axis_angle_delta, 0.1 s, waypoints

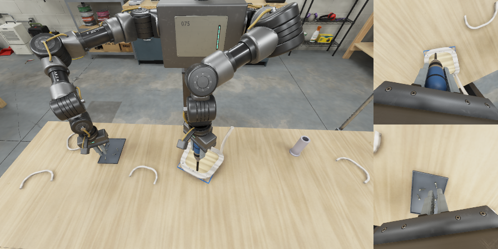R 489 -445 46, 0 1 -100, 44 -90 -1, 9. L 565 0 193, 0 0 -100, -75 -66 0, 35. Base. Camera 910 -15 713, -67 -5 -74, -5 100 -2

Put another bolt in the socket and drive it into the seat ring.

right position: 0.0 -0.1 0.0; rotation: -1.00 -0.05 0.01 0.6; gripper: 1.0
left position: 0.0 0.0 0.1; gripper: 0.0
base: 0.0 0.0 0.1
